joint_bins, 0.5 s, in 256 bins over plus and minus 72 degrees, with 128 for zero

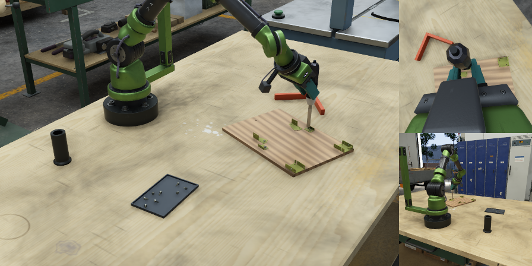R joints -11 33 -4 93 40 55 -113, 503 198 892, 21 60 -77, 94 -34 0, 28. Camera 1064 -1059 1503, -53 70 -48, 80 59 -2

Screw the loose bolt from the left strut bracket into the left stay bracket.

128 128 128 128 128 127 128 0
